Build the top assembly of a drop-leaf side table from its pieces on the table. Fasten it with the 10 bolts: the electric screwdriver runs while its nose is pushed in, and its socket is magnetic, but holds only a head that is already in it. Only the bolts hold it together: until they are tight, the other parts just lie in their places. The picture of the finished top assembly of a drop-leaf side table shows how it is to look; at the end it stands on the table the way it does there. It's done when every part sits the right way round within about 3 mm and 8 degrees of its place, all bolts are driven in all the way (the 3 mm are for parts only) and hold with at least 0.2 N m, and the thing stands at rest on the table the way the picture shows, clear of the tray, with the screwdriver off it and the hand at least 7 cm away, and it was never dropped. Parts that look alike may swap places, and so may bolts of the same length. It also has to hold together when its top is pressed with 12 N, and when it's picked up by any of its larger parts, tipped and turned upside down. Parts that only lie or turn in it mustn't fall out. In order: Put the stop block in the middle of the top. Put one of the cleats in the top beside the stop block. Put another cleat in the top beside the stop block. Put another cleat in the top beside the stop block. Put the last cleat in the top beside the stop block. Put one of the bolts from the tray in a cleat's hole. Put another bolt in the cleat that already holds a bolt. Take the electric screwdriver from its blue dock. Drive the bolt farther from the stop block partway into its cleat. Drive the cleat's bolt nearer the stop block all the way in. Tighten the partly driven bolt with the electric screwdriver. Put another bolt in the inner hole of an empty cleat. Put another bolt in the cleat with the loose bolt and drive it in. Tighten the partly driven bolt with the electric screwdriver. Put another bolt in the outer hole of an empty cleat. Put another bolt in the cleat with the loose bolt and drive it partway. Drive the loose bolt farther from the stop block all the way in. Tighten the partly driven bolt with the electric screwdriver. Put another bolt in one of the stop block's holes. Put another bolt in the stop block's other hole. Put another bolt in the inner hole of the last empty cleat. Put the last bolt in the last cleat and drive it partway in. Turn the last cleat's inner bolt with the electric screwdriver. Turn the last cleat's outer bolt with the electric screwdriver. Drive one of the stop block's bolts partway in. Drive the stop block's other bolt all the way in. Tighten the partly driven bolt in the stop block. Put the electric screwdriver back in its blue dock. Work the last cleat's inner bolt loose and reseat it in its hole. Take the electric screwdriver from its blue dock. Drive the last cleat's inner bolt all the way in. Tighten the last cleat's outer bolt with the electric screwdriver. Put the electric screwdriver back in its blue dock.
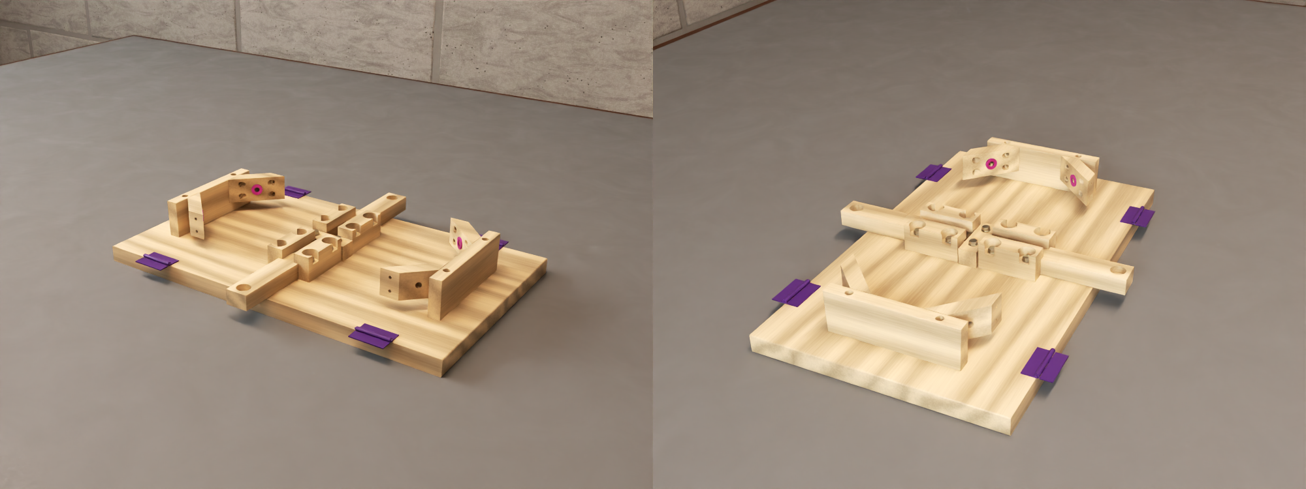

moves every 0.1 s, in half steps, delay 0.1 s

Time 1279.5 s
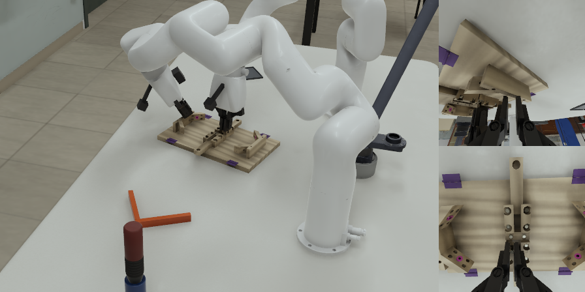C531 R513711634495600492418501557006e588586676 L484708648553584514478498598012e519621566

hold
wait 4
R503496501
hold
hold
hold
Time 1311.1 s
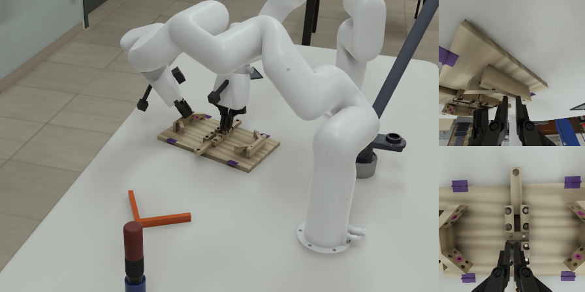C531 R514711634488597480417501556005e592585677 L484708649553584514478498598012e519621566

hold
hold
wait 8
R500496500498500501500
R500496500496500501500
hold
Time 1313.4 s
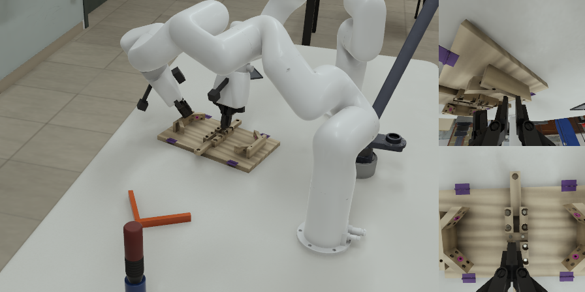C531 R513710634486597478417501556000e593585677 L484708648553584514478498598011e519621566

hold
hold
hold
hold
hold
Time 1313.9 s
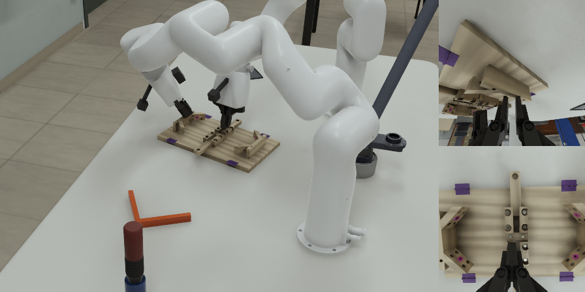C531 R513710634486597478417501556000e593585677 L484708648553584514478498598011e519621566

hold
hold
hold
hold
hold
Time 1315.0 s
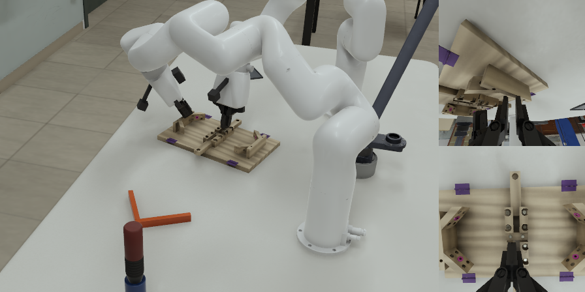C531 R513710634486597478417501556000e593585677 L484708648553584514478498598011e519621566

hold
hold
hold
hold
hold
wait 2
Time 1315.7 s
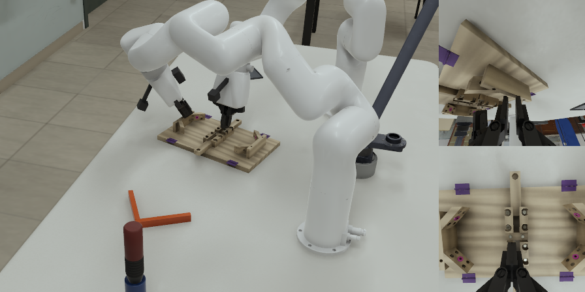C531 R513710634486597478417501556000e593585677 L484708648553584514478498598011e519621566

hold
hold
hold
hold
hold
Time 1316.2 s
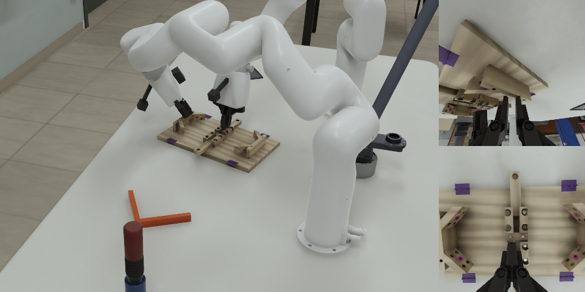C531 R513710634486597478417501556000e593585677 L484708648553584514478498598011e519621566

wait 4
R500500500500500500515
R500500500502500499500
R500500500505500496500
R499498498512500492500
R499496498519500488500
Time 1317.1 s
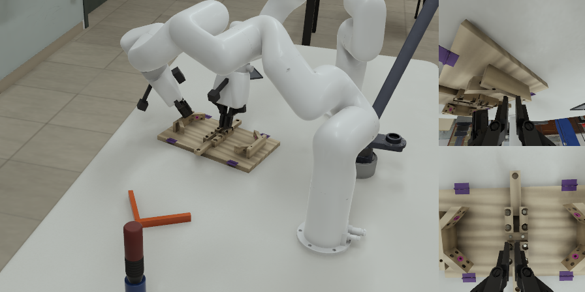C531 R513710634489598482417501556015e592585677 L484708648553584514478498598011e519621566

R499496496523500486500
R499496498524500484500
R502498499519500488500
R498496501512502492500
R500500500507502496500
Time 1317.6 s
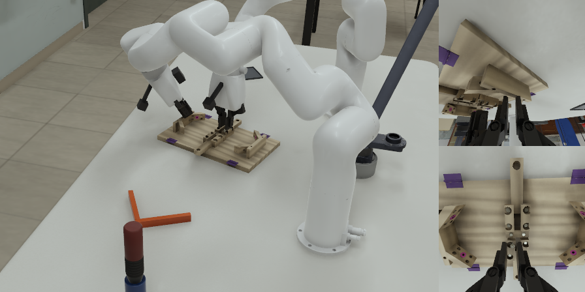C531 R513709634499600498418500557015e588587676 L484708648553584514478498598011e519621566

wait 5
L500502500
hold
L502504499
L501508497
L503510497
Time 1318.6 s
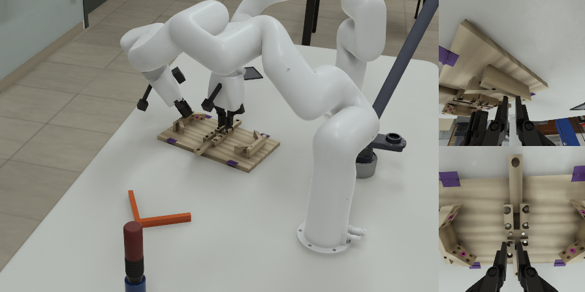C531 R513709633500600500418500557015e587587675 L484708648552584514478497598011e519621566

hold
L503512497
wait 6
L503514497
L505516496
L505518496
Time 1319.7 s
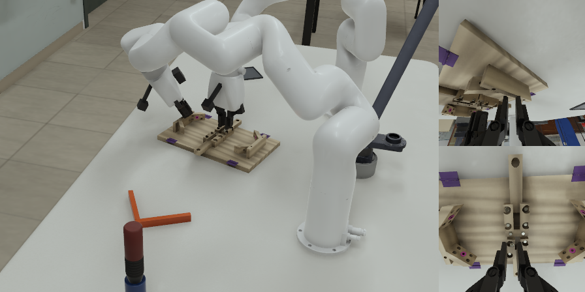C531 R513709633500600500418500557015e587587675 L484708648552584515478497597011e520620566

L505520494
L506522494
hold
hold
hold
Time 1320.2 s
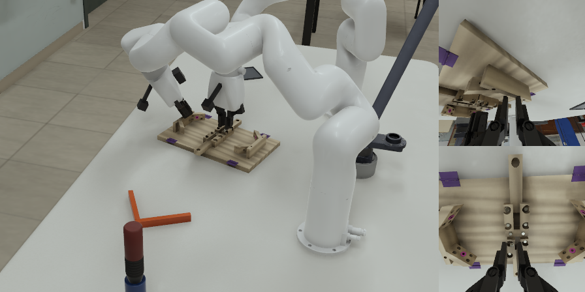C531 R513709633500600500418500557015e587587675 L484708648552584515478496597012e520620565

hold
hold
hold
L506524494
hold
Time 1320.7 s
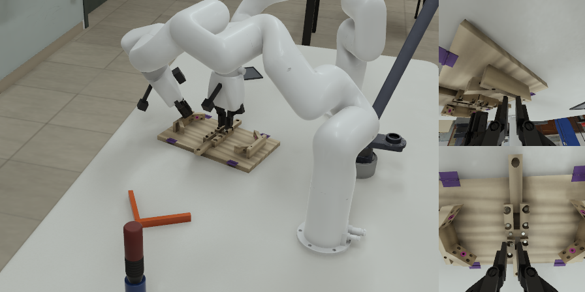C531 R513709633500600500418500557015e587587675 L484708648552584515478496597012e520620565

L506528494
L508530491
L508532491
hold
hold
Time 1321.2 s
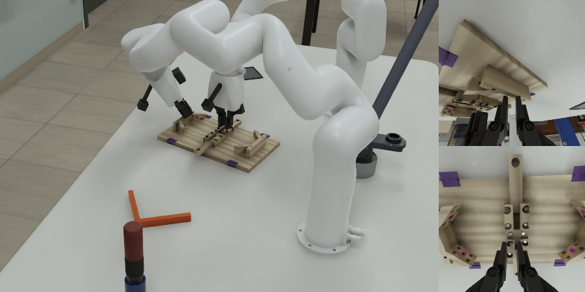C531 R513709633500600500418500557015e587587675 L484708648552584515478496597012e520620565

L508534491
hold
hold
hold
hold
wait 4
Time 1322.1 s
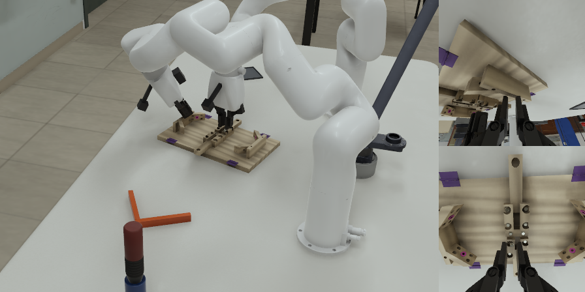C531 R513709633500600500418500557015e587587675 L484708648552584515478496597012e520620565

hold
hold
hold
hold
hold
hold
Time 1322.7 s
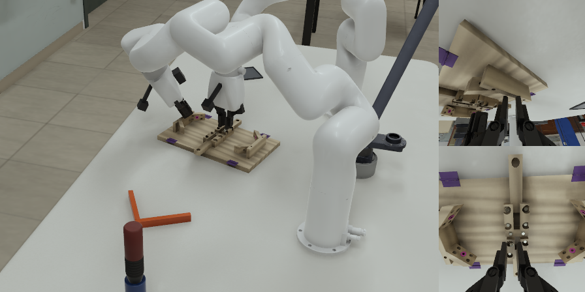C531 R513709633500600500418500557015e587587675 L484708648552584515478496597012e520620565

hold
hold
hold
hold
hold
hold
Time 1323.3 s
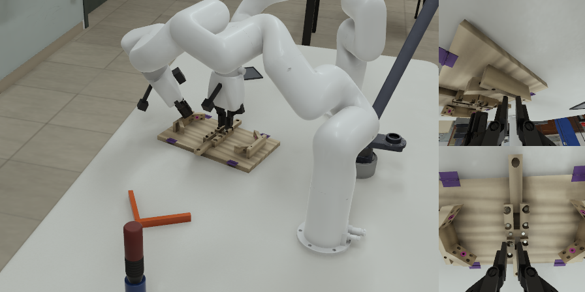C531 R513709633500600500418500557015e587587675 L484708648552584515478496597012e520620565

hold
hold
hold
hold
hold
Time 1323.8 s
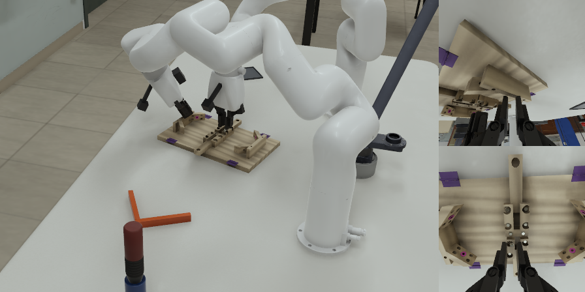C531 R513709633500600500418500557015e587587675 L484708648552584515478496597012e520620565

hold
hold
hold
hold
hold
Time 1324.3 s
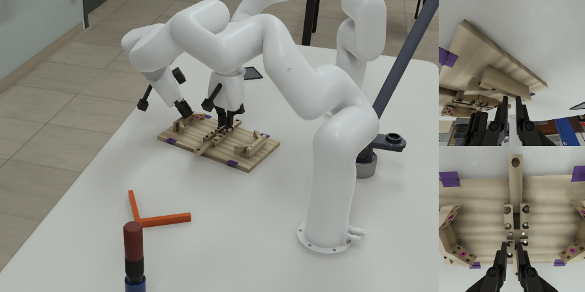C531 R513709633500600500418500557015e587587675 L484708648552584515478496597012e520620565

hold
hold
hold
hold
hold
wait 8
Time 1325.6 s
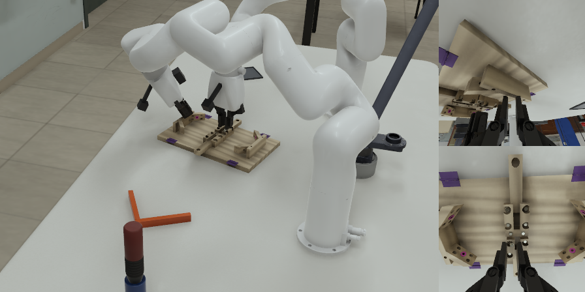C531 R513709633500600500418500557015e587587675 L484708648552584515478496597012e520620565

hold
hold
hold
hold
hold
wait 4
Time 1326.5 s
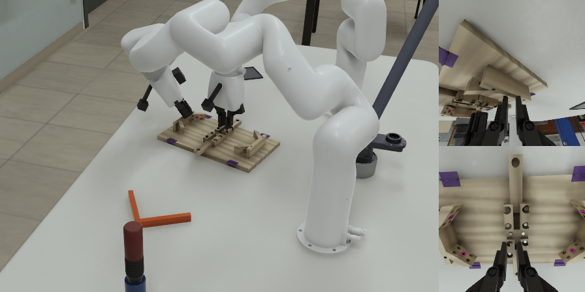C531 R513709633500600500418500557015e587587675 L484708648552584515478496597012e520620565

hold
hold
hold
hold
hold
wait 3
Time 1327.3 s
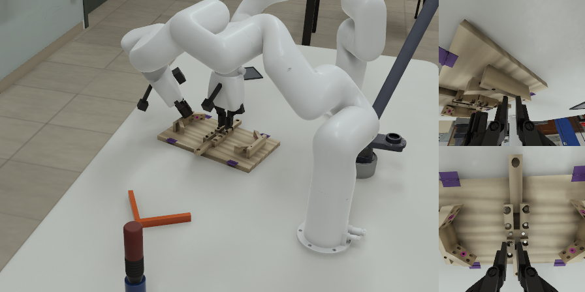C531 R513709633500600500418500557015e587587675 L484708648552584515478496597012e520620565

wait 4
L506532492
L504526492
L503518495
L501512496
L499504498
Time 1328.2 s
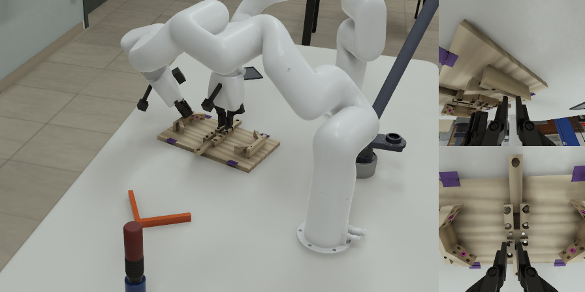C531 R513709633500600500418500557015e587587675 L484708648552584515478497597012e519621566

L498498501
L498492501
L498488501
L499486503
L501492502
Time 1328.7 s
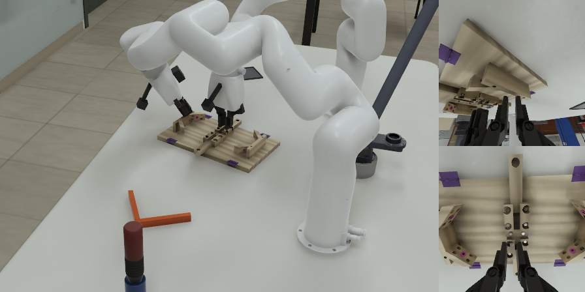C531 R513709633500600500418500557015e587587675 L483706649553584514478498598011e520621566

hold
hold
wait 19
R502502499
R502504499
R500508500
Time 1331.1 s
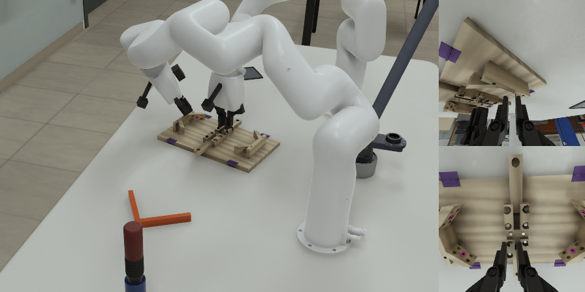C531 R513709633500600500418500557015e587587675 L484706649553584514478498598011e520620566

R500510500
R500508500
R500508500
R500508500
R500508500
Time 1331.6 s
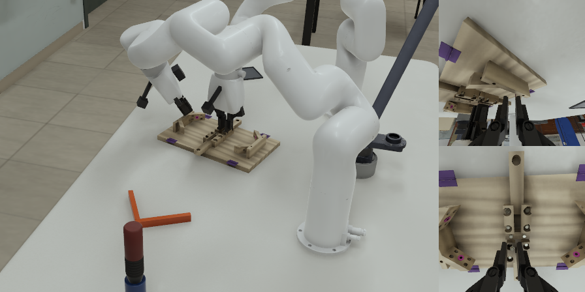C531 R513712633500600500418500557015e586588675 L484706649553584514478498598011e520620566

R499504498
hold
hold
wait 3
R500502500500500500485
hold
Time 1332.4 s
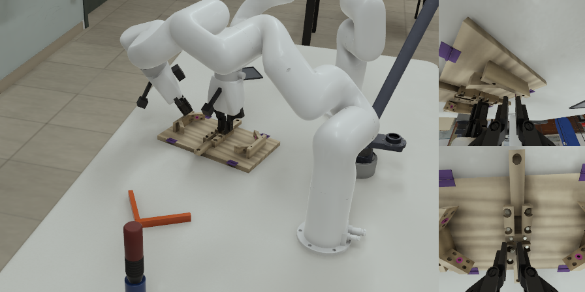C531 R513712633500600500418500557015e585588675 L484706649553584514478498598011e520620566

hold
hold
R501500502
hold
hold
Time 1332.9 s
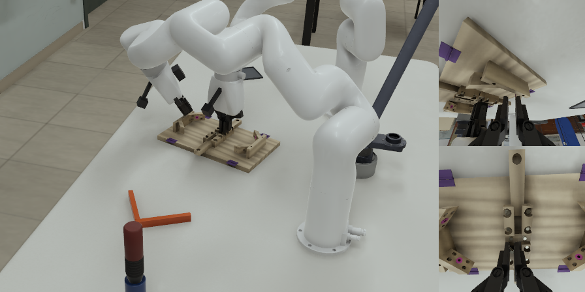C531 R513712633500600500418500557006e585588675 L484706649553584514478498598011e520620566

hold
hold
hold
hold
hold
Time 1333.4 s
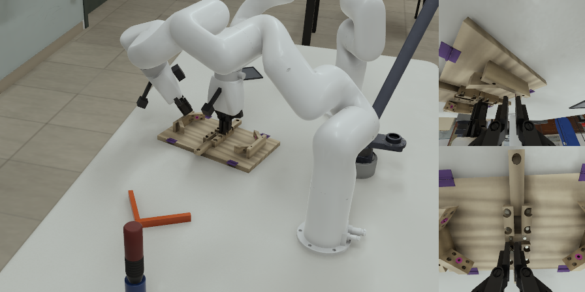C531 R513712633500600500418500557006e585588675 L484706649553584514478498598011e520620566

hold
hold
hold
hold
R500500500
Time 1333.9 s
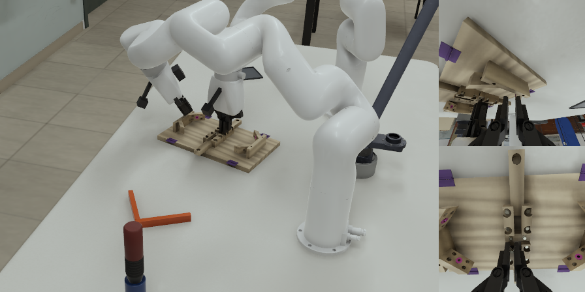C531 R513712633500600500418500557006e585588675 L484706649553584514478498598011e520620566

R500500500498500501500
R500498500496500501500
hold
R500498500497498503500
R500498500497500503500
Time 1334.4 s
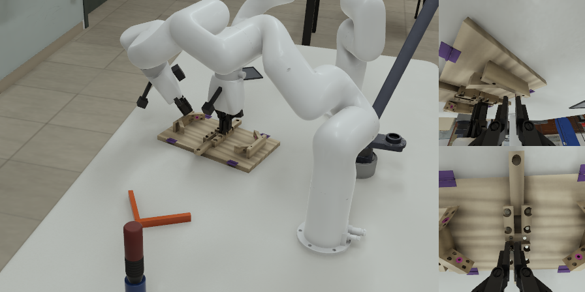C531 R513712633499600498418500557006e586587675 L484706649553584514478498598011e520620566

R501498502497500503500
R503500501496500501500
R502500499496500501500
R502498499496500501500
R502498499497500503500
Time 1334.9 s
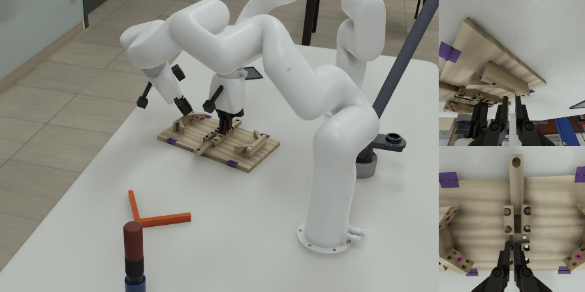C531 R513712633497600494418500557006e587587676 L484706649553584514478498598011e520620566

R501500502496500501500
R501500502496500501500
hold
R501500502499500503500
R501500502498500501500
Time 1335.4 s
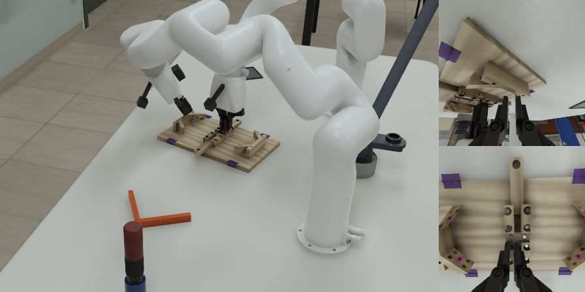C531 R513712634495600492418500557006e588586676 L484706649553584514478498598011e520620566

hold
hold
hold
hold
hold
